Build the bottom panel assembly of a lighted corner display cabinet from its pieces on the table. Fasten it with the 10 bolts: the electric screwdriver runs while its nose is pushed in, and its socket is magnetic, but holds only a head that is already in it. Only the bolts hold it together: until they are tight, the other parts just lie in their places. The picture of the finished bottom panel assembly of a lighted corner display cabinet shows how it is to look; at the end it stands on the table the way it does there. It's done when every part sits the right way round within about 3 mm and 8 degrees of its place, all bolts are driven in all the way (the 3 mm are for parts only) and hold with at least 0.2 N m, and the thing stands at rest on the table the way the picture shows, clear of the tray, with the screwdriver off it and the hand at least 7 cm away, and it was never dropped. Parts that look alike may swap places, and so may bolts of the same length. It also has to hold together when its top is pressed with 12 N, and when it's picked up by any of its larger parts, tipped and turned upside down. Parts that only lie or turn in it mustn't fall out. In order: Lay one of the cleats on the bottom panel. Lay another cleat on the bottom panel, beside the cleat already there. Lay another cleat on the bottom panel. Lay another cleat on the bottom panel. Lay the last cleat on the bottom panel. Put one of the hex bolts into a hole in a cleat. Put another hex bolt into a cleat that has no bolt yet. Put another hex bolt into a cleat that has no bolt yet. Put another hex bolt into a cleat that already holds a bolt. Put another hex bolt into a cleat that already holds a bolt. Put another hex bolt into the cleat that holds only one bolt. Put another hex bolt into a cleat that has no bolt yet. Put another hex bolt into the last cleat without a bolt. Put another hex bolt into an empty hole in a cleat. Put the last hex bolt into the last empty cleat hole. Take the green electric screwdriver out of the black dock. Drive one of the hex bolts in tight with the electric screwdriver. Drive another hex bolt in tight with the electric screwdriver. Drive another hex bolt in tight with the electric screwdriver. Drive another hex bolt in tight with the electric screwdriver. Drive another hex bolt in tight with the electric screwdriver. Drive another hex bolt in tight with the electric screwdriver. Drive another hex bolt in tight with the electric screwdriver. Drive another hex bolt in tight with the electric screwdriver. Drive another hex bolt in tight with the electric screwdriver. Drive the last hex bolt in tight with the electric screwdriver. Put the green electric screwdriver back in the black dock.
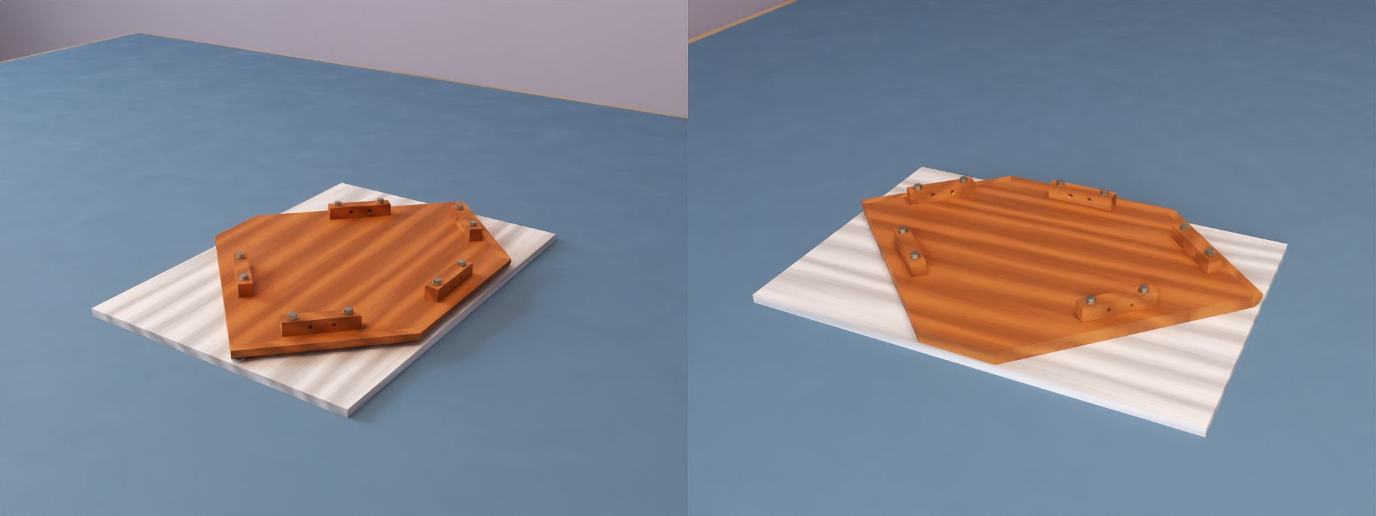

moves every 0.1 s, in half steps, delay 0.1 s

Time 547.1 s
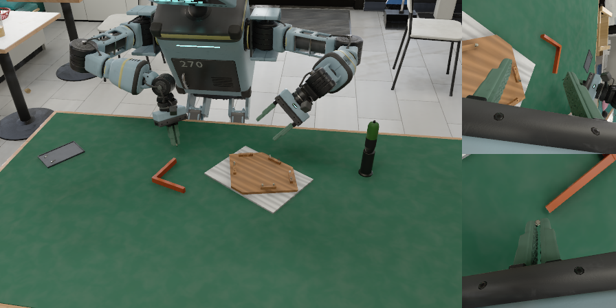C536 R447733585512595471418494444006e367662623 L522695547424562480436433538069e600666626

R608496495475492494500e579510468
R602496494475492494500
R602498494472492496500
R604502494472494496500e592516480
R607502493472494496500
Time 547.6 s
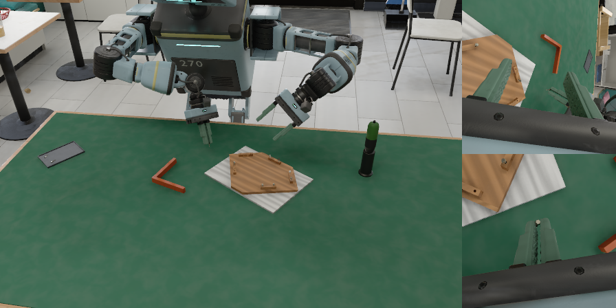C536 R477732584519584450421482441006e389665615 L522695547424562480436433538069e600666626

R602500494472494496500
R583506494476494497500e580518497
R564514495482496499500
R539520495490496499500
R519522500494498500500
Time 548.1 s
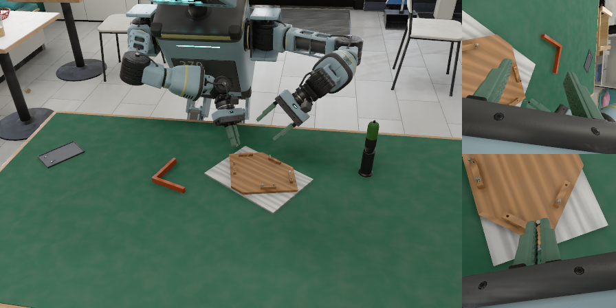C536 R500735582524571434424472442006e413670613 L522695547424561480436433538069e600666626

R504520499
R502514501
hold
hold
hold
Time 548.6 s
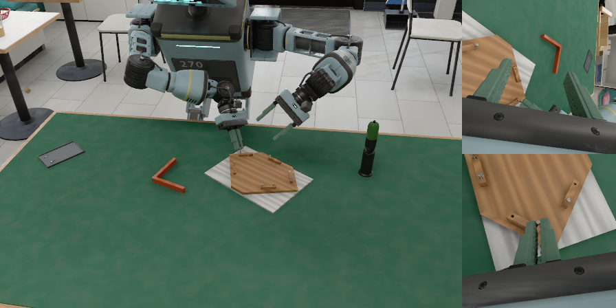C536 R501738582525570433424471442006e416674613 L522695547424561480436433538069e600666626

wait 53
R500502500
R500504500
R502506501
R502506501
R502506501
R500506500
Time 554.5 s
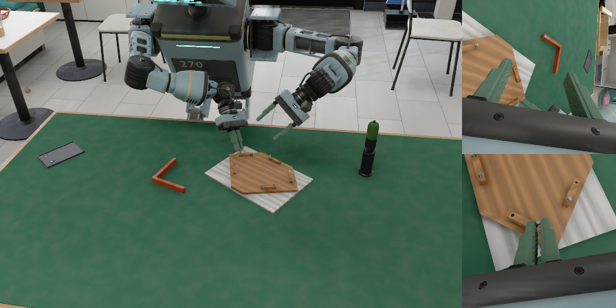C536 R501739582525570433424471442006e416675613 L522695547424561480436433538069e600666626

R500506500
hold
R500500500
hold
hold
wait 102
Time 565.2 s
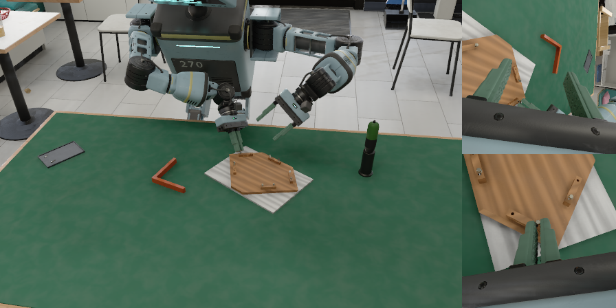C536 R502740582525570433424471442006e416675613 L522695547424561480436433538069e600666626

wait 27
R500504500
R500508500
R499508502
R499506502500500500514
R500504500500500500509
hold
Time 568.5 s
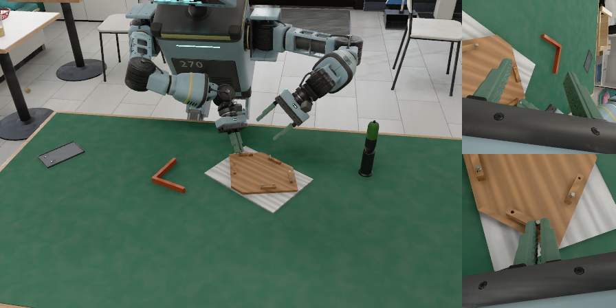C536 R501742583525570433424471442011e416676613 L522695547424561480436433538069e600666626

hold
R499498502
R499492504
R494484505502500501500e496482499
R485476508504500501500
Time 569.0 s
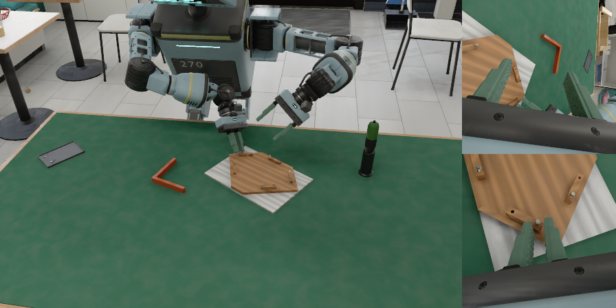C536 R501741583525570433424471442015e416676613 L522695547424561480436433538069e600666626

R470470508506502500500
R445476508511504499500
R422484508516504501500e425474498
R408490507520506502500
R402494508522506503500e407474511
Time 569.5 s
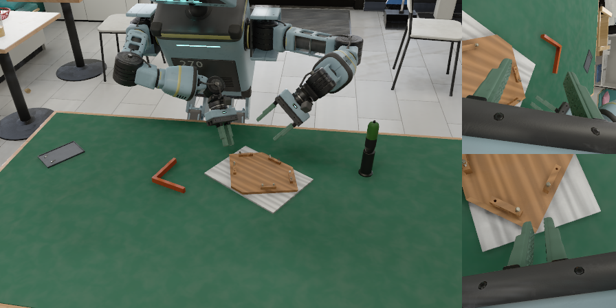C536 R490735585523576439423476441015e404670613 L522695547424561480436433538069e600666626

R398494506523506501500
R396496504525508501500
R394500503524508503500e410478527
R395496501524508505500
R394496503524508505500
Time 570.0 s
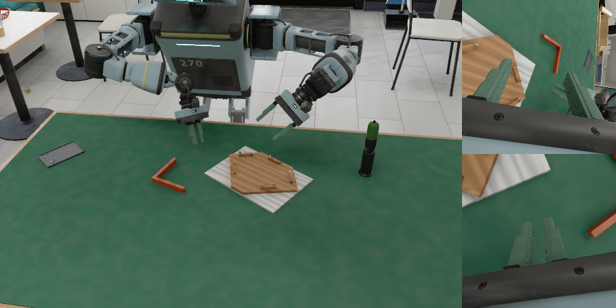C536 R462734587518587455419487442015e378664618 L522695547424561480436433538069e600666626

R397494502522508503500e422482543
R399500503524508503500
R399500503524508505500
R398502506524508505500
R400500507521508506500e449492543
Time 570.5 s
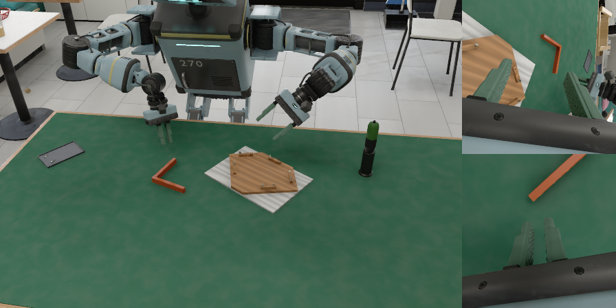C536 R436733588513595472416496446015e357660630 L522695547424561480436433538069e600666626

R399502509521508506500
R397504508523508507500
R396506506523508507500e464500537
R394502503521508506500
R394502503521510506500
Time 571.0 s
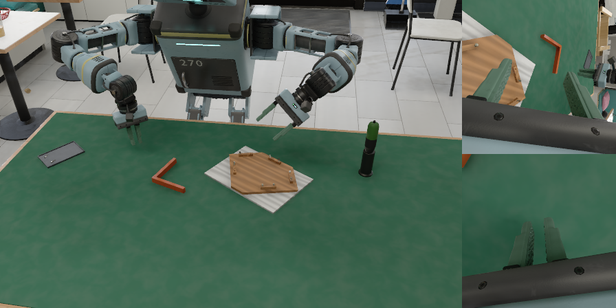C536 R405734590506600494412503453015e345659641 L522695547424561480436433538069e600666626

R394500503520510508500e482498524
R396506506522508509500
R396506504522508509500
R396508506522508509500
R394504503520508508500e497500503
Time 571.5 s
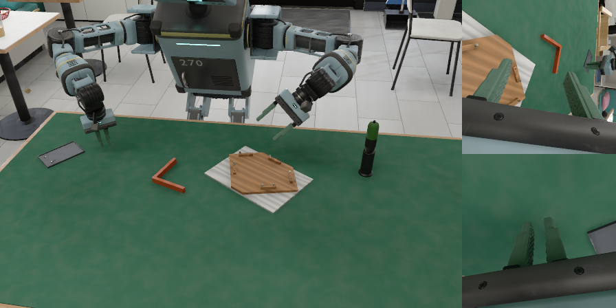C536 R379734591501599512408506461015e339661648 L522695547424561480436433538069e600665626

R396504506520508510500
R398502506520508510500
R398504505520508510500
R398510505522508511500e518510476
R399510501521508513500
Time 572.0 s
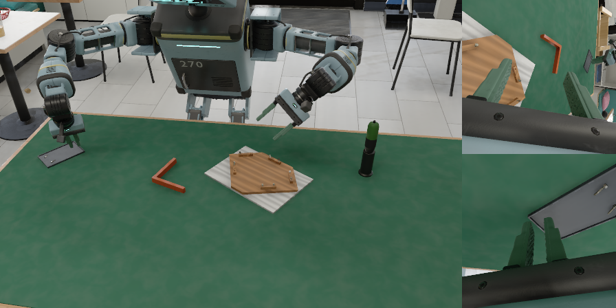C536 R347736593495594533405505470015e339663648 L522695547424561480436433538069e600666626

R404508500519506512500
R413514503517506512500
R429518501514504510500
R452524500508502507500
R473526500505500504500
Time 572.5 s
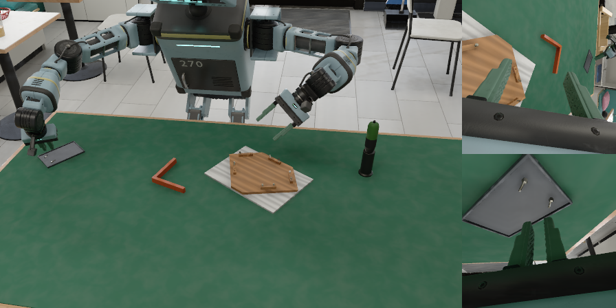C536 R323739593489586550403501477015e348670638 L522695547424562480436433538069e600666626

R487522500
R496516499
R498508499499500502500
hold
R501500498
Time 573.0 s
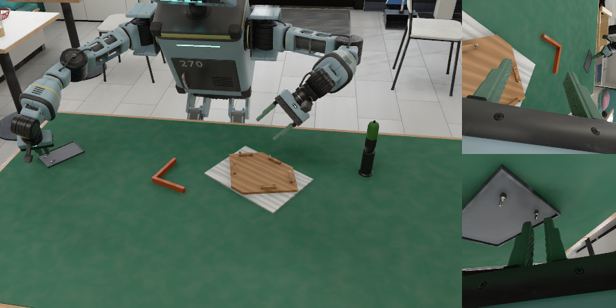C536 R319744594488585552403500477015e351675634 L522695547424561480436433538069e600666626

hold
hold
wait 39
R500502500
R502504501
R502508501
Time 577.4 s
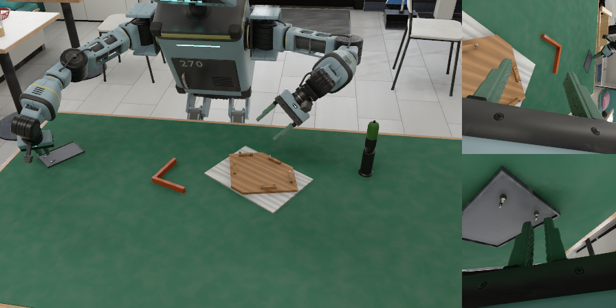C536 R319744593488585552403500477015e352675634 L522695547424561480436433538069e600666626

R500510500
R500508500
R500508500
R500506500
R504502501
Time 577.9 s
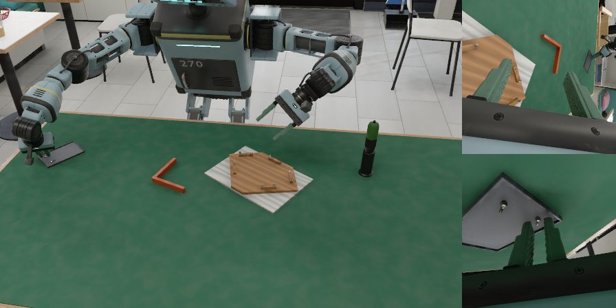C536 R319746593488585552403500477015e352677634 L522695547424561480436433538069e600666626

R504500501
R502502501
R501504498
R500506500
hold
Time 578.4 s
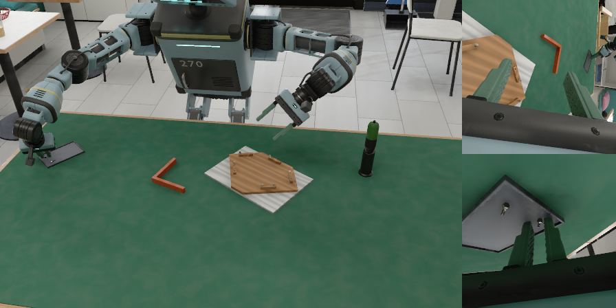C536 R320747593488585551403500477015e352677634 L522695547424561480436433538069e600666626

hold
R500502500500500500485
hold
hold
hold
hold
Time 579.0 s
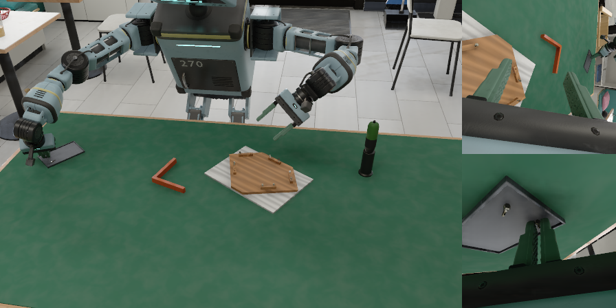C536 R320747593488585551403500477006e352677634 L522695547424561480436433538069e600666626

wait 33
R500496500
R504488499499500498500
R511478499499498496500
R526474496498496493500e487470509
R549474490498492487500
R571478486496488480500
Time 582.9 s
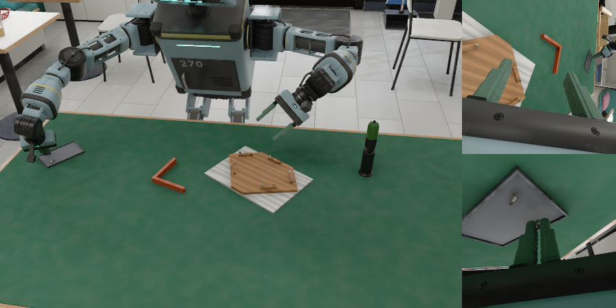C536 R322744593489585551403502476006e350673636 L522695547424561480436433538069e600666626

R588484485495486475500
R600484482494484473500e494482506
R605484478492482470500
R606486476490482470500
R603488477490482472500e506494495
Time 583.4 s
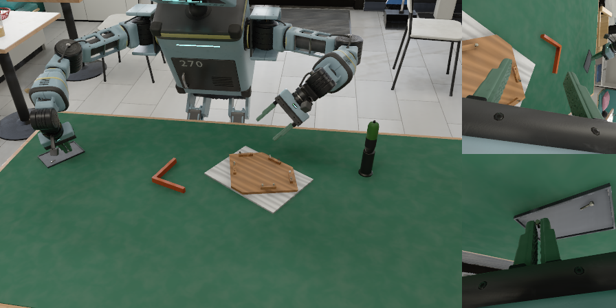C536 R347738588502589545411522461006e348668638 L522695547424561480436433538069e600666626

R603490479490482472500
R604490480488482471500
R602494481487480473500e512502489
R601494478487480473500
R601494476487482473500
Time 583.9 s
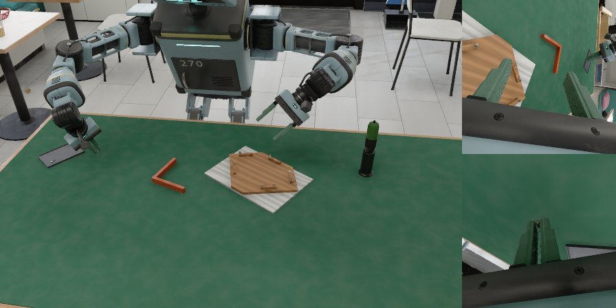C536 R375735582518591537427538443006e350668636 L522695547424561480436433538069e600666626

R601496478485482474500e518508482
R603494479483482474500
R604494480485482474500
R603496479484482476500
R603500479482482476500e529514480
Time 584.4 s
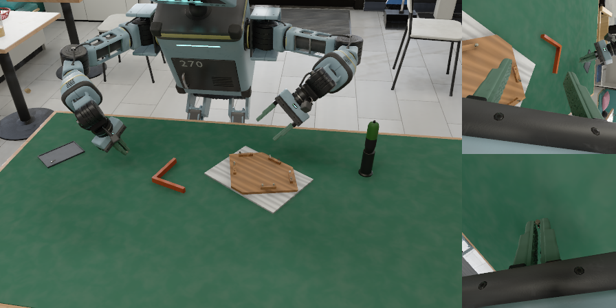C536 R404734576535589529450544426006e356671630 L522695547424561480436433538069e600666626

R603500479480482475500
R603498477480482477500
R603498477480484477500e541518477
R603498477480484477500
R603498477477484478500
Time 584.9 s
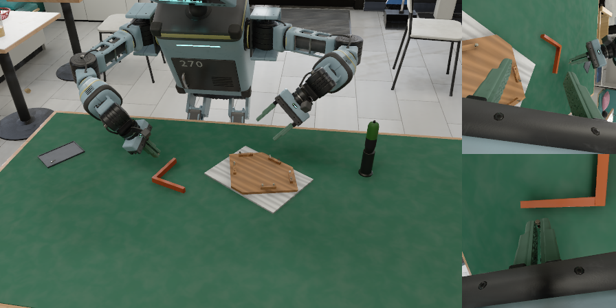C536 R429733571548585522471539413006e366676624 L522695547424562480436433538069e600666626

R601500478477484478500e546522480
R601498478477484478500
R603500479477484480500
R604502480475486480500e559524485
R603504477475486480500
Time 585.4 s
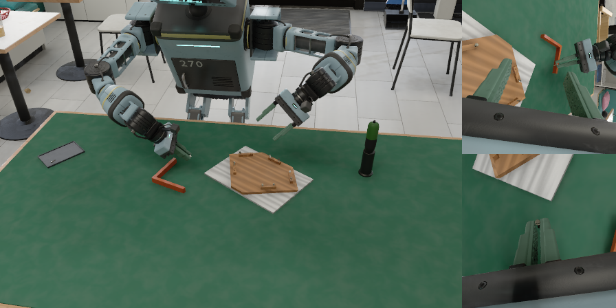C536 R458733565562577514492524403006e380682618 L522695547424562480436433538069e600666626

R601504476475486480500
R599504476474488482500
R592504478476490484500e571518494
R576510483479490485500
R553516489485494489500
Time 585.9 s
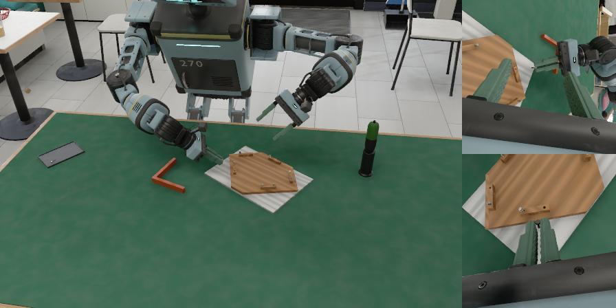C536 R488734558575566505509498400006e400689616 L522695547424562480436433538069e600666626

R528520496491498495500
R511520499
R502516501
R500510500
hold
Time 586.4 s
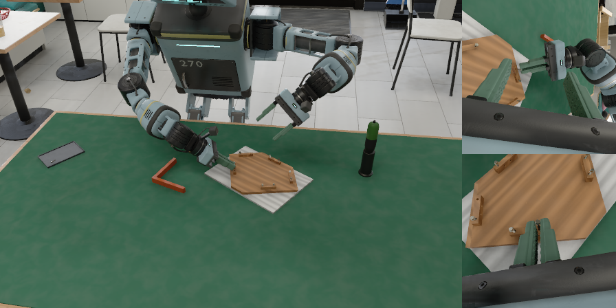C536 R496739557578563503511490401006e408693617 L522695547424561480436433538069e600666626

R500502500
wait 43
R500502500
hold
R502504501
R502506501
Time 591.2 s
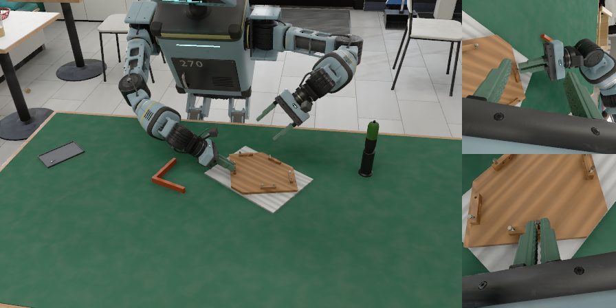C536 R496740557578563503511490401006e408694617 L522695547424561480436433538069e600666626

R500506500
R500504500
hold
R500502500
hold
hold
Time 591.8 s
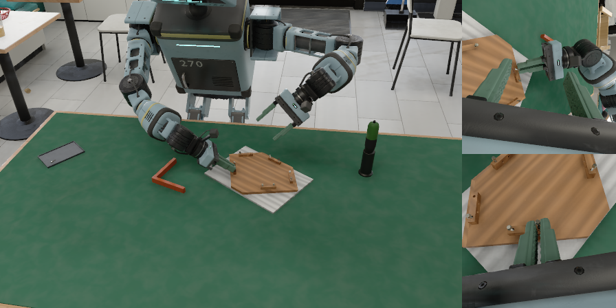C536 R496741557578563503511490401006e409694617 L522695547424561480436433538069e600666626

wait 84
R500502500
R500504500
R500506500501498498500
R500506500501498498514
R500504500500500500509
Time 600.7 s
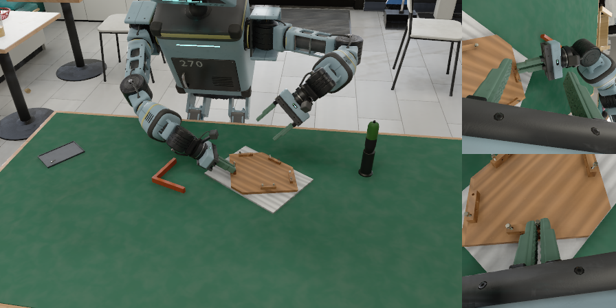C536 R496742557578562503512490401008e409695617 L522695547424561480436433538069e600666626

R500500500
hold
hold
R498494499
R492486500
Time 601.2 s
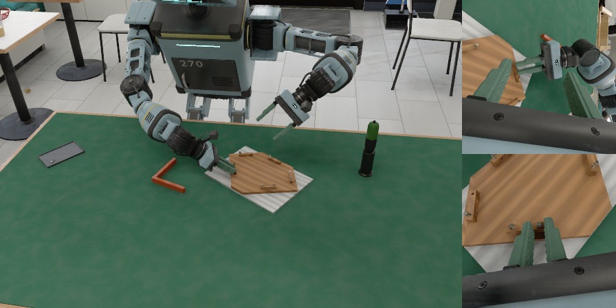C536 R496742557578563503512490401015e409695617 L522695547424561480436433538069e600666626

R481476500502502501500
R470474501505506504500e460478494
R451478504512510508500
R434484511518514510500
R424490517521518513500
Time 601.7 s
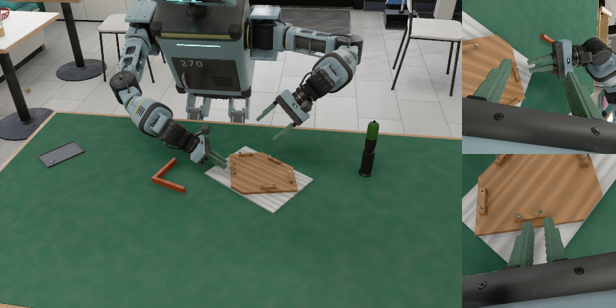C536 R487736558575566503506497400015e400691616 L522695547424561480436433538069e600666626

R419492519523522513500e422472508
R415492518523522513500
R414494516523522513500
R414496516523524515500e437470516
R412498515521526515503
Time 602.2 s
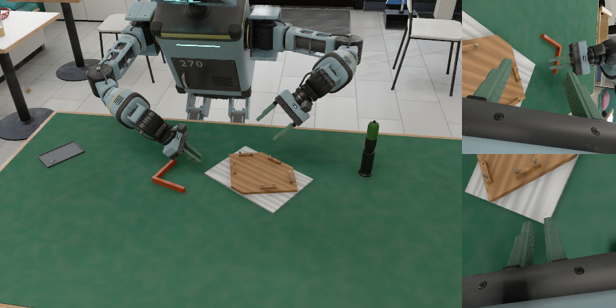C536 R465734562567574502484517403015e380684619 L522695547424561480436433538069e600666626

R410498514521526515500
R410498514521524515496e447470524
R410498514519524514500
R412498515519526514500
R414498516519528514500e456474526
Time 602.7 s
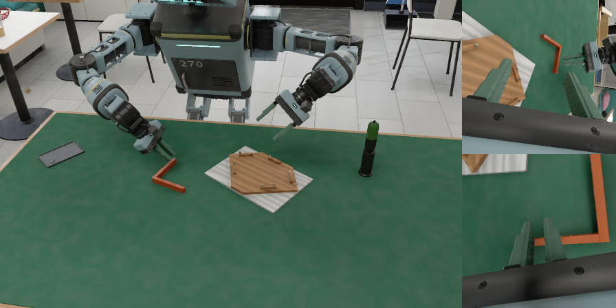C536 R440733567557582501458531415014e364676625 L522695547424561480436433538069e600666626

R414500516518528516500
R414500516516528515500
R414502520517528513503e461478532
R413500519515528513500
R411500517514528515500
